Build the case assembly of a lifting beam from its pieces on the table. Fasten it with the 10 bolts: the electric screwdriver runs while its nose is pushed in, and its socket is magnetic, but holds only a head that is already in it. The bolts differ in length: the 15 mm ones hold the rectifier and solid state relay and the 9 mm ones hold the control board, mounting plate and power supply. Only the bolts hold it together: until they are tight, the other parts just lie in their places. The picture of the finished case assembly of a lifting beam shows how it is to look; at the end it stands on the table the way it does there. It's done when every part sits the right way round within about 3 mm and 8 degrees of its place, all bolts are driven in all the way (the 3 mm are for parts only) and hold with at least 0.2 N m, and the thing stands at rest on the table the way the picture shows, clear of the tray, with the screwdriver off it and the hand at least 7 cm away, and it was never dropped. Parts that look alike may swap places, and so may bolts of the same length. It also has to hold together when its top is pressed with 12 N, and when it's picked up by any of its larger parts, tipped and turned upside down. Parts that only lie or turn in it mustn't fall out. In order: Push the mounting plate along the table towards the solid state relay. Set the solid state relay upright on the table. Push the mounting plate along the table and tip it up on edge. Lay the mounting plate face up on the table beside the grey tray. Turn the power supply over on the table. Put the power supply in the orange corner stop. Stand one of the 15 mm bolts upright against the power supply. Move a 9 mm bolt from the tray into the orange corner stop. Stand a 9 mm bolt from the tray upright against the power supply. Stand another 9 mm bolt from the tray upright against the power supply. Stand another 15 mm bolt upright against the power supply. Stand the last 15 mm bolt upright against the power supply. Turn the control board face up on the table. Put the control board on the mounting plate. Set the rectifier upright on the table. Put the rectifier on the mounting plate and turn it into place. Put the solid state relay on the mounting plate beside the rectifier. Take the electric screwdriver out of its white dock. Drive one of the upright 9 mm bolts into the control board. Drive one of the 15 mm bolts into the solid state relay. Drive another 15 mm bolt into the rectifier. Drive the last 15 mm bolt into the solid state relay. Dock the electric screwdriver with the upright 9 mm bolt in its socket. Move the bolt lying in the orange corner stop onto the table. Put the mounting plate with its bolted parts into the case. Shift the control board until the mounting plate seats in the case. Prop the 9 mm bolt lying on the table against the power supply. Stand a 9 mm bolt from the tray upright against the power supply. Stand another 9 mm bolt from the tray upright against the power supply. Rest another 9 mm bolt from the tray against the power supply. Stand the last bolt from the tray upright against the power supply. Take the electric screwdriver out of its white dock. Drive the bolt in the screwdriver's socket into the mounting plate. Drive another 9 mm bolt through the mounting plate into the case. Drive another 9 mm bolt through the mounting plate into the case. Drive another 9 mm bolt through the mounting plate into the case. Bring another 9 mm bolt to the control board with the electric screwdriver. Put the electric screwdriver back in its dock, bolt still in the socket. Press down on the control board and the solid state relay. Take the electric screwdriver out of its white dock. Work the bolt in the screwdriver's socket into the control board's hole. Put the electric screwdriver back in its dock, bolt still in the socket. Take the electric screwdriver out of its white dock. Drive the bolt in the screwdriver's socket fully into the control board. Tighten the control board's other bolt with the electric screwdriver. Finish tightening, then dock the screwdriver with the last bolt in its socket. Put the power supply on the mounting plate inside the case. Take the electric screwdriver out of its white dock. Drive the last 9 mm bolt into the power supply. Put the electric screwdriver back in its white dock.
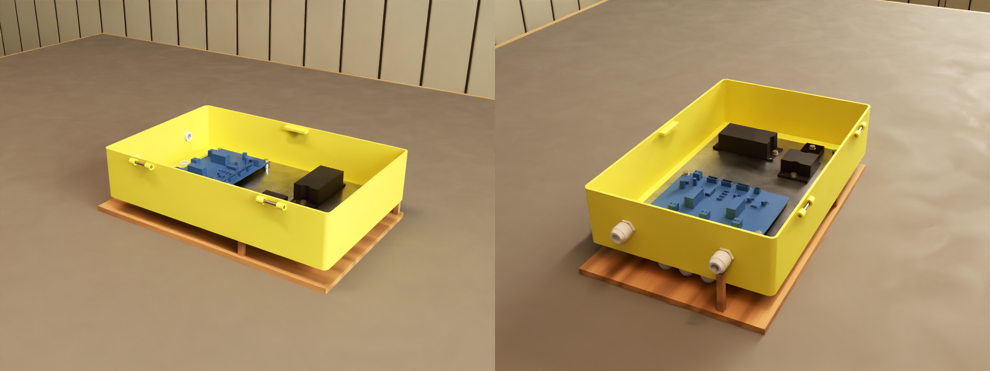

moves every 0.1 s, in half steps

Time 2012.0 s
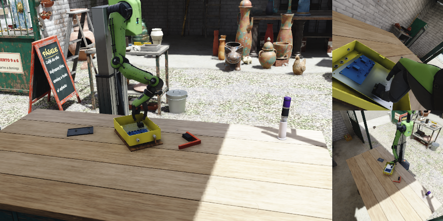C521 R458682697496600497405495468021t515522624i515572626m506543574r490540566e428615752

R501460497497500504500
R502446490498498505500
R503434483499498507500t500497500i500502500
R506426462t500489500i500511500
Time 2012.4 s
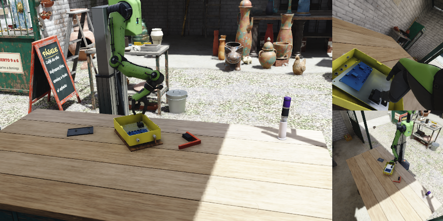C521 R458671695492600495406491467021t515522624i515572626m506543574r490540566e426613749

R508428443502498504500t500486500i500514500
R504438425504498503500
R502450420506498499500
R497462424505500497500
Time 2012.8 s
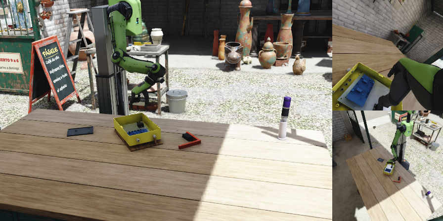C521 R459659681491600498407490466041t515508624i515586626m506543574r490540566e432605741

R494472432505500496500t500499500
R491484444505500496500
R491492458503500496500
R493496477501500497500
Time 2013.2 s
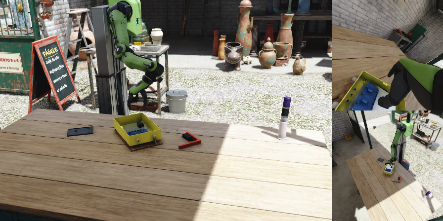C521 R458655669494600502406495466043t515507624i515586626m506543574r490540566e438597735

hold
hold
hold
hold
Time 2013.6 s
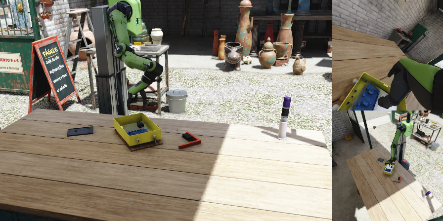C521 R457654668494600502406495465043t515507624i515586626m506543574r490540566e438596735

hold
R500508500
R500522500e500520500
R500538500e500540500
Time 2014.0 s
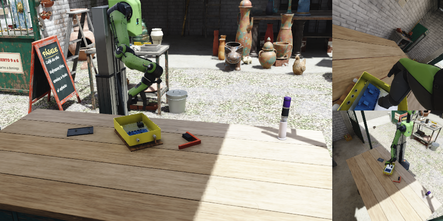C521 R457658668494600502406495465043t515507624i515586626m506543574r490540566e439598735

R502550499e499556498
R501556497e499560498
R502562499e499568498
R501564502e499572498
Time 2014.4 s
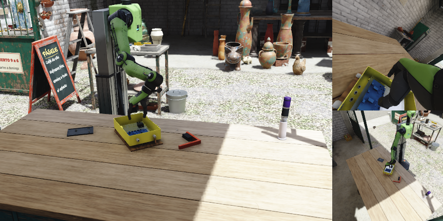C521 R457670668495600501406496465043t515507624i515586626m506543574r490540566e439608735

R502560499e498574496
R501550497e497568495
R501536497e497558495
R502520499e497542495
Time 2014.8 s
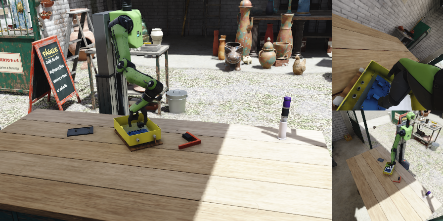C521 R457679668495600501406496465043t515507624i515586626m506543574r490540566e439618735

hold
hold
hold
hold
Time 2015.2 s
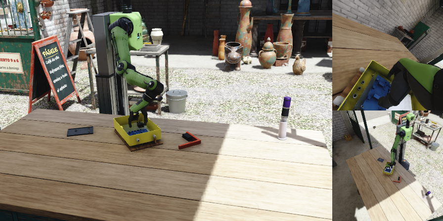C521 R457679668494600502406495465043t515507624i515586626m506543574r490540566e438621735

hold
hold
hold
hold
R500500500
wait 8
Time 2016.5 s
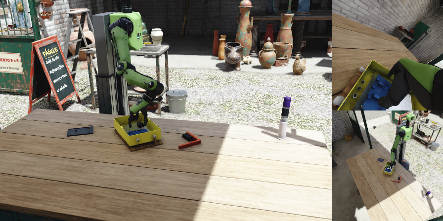C521 R457680668494600502406495465043t515507624i515586626m506543574r490540566e438621735

hold
hold
hold
hold
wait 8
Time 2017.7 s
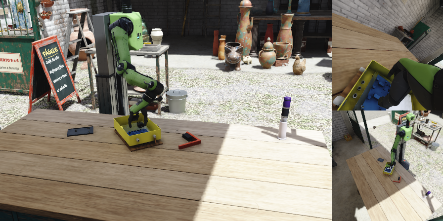C521 R457680668494600502406495465043t515507624i515586626m506543574r490540566e438621735

hold
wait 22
R500510500500500500500
R500526500501498497500
R502534499500498496500
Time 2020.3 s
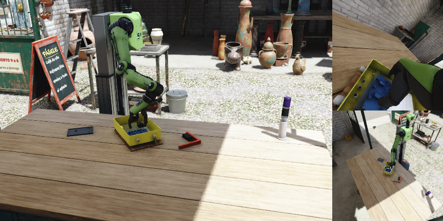C521 R457682668495600502406496465043t515507624i515586626m506543574r490540566e439622735

R502532499
R500526500498500496500
R500522500
R500516500501500497500
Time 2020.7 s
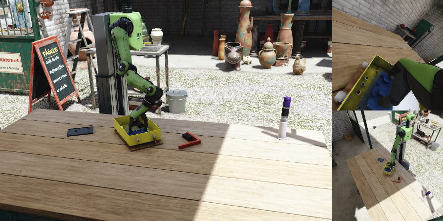C521 R457688668497600501406498465043t515507624i515586626m506543574r490540566e440622736

R502512499
R500510500
R500508500
hold
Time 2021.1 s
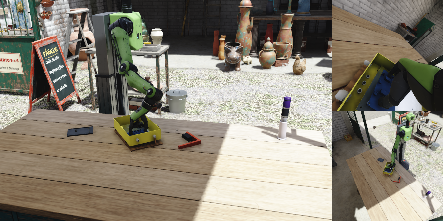C521 R458690668499600502406500465043t515507624i515586626m506543574r490540566e441622736

R500502500500500500500
hold
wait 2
Rt500503501i500498500
Rt500506500i500496500
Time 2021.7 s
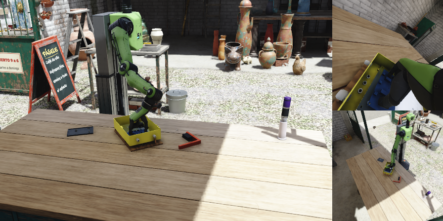C521 R458690668499600502406500465042t515507624i515586626m506543574r490540566e442622736

Rt500505500i500496500
Ri500496500
Rt500504500i500495500
Ri500495500
Rt500504500i500499500
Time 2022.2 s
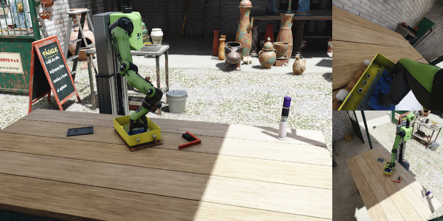C521 R458690668499600502406500465035t515512624i515580626m506543574r490540566e442622736

Rt500504500i500501500
Rt501504500
Rt501504500
Rt501504500
Rt500504500
Rt500504500
Ri500495500
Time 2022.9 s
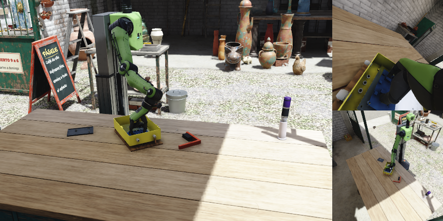C521 R458690668499600502406500465031t515516624i515580626m506543574r490540566e442622736

Rt501510499i501489499m501500497r500500498
Rt501516498i501484498r500500497
Rt501516497m500500497
Rt501518497i501484498m500500497r500500497
Rm500500497r500500497
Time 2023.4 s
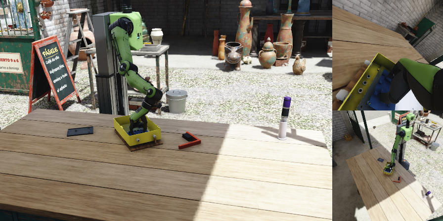C521 R458690668499600502406500465029t515517624i515579626m506544570r490540562e442622736

Rt501517497i502484497m500500497
Rm500500497r500501497
Rm500500497
Rm500500497r500501497
Rm500500497
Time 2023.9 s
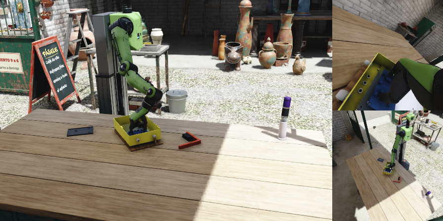C521 R458690668499600502406500465029t515517624i515578625m506544565r490541558e442622736

Rm500501498r500501498
Rm500501498
Rm500501499r500501499
hold
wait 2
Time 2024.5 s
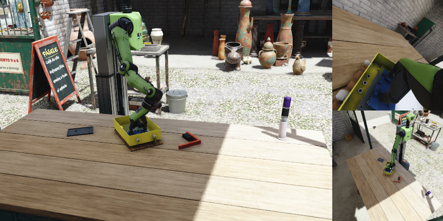C521 R458690668499600502406500465030t515517624i515578625m506545563r490543556e442622736

hold
hold
hold
hold
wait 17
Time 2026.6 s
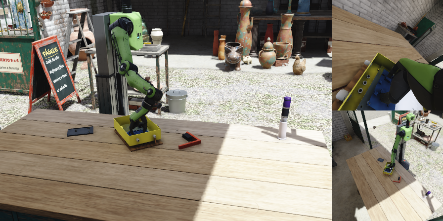C521 R458690668499600502406500465030t515517624i515578625m506545563r490543556e442622736

hold
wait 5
R501500502498498501500
R504500503498496501500
R504500503500494500500
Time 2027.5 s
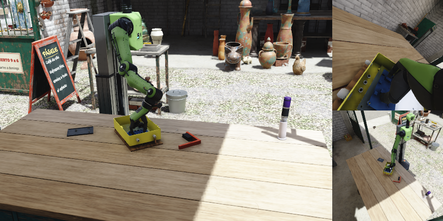C521 R458690668499600501407500463029t515518624i516579625m506545563r490543556e441622736

R504500503500494500500
R506500504500494500500t501517497
R506500504500494500500
R506500504500494500500
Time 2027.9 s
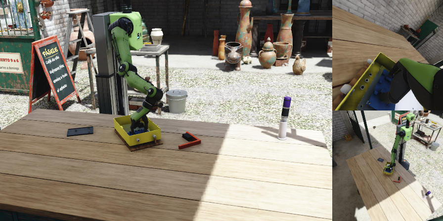C521 R459690668499600501409500459029t515518624i516579625m506545563r490543556e440623737

R506500504498494501500
R506500504498494501500
R504498503500494500500
R504498503
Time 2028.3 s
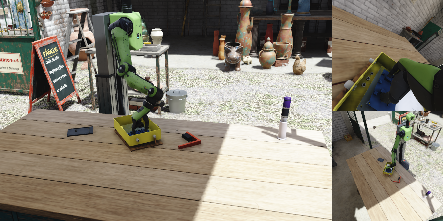C521 R461690668499600501411500455029t515518624i516579625m506545563r490543556e439624737

hold
hold
hold
hold
hold
hold
hold
hold
hold
hold
Rt502516497
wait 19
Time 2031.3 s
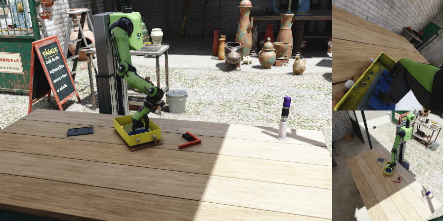C521 R461690668499600501411500455029t515518624i516579625m506545563r490543556e439624737

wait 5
Ri500483498
hold
Rt503516497
hold
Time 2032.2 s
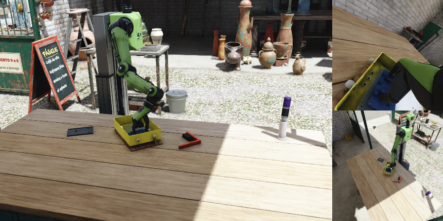C521 R461690668499600501411500455029t515518624i515579626m506545563r490543556e439624737

R499498503498502501500
R500496504498504501500
R500496504501502502500
hold
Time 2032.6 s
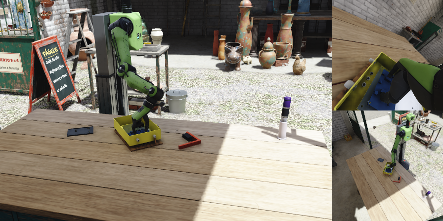C521 R461690668499600501410500456029t515519624i515580626m506545563r490543556e439624737

R501498502500500500500t502515497i502482497
R502498499497502499500
R501498502
R499498503500502500500t503516497
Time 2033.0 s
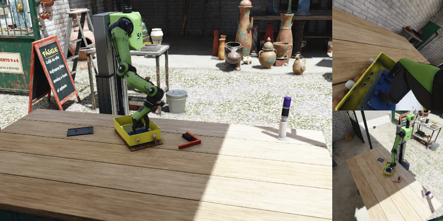C521 R461690668500600500410500456029t515518624i515579626m506545563r490543556e439624737

R498498501500502500500
R500498500498504501500
R499498503
R497498504501502502500
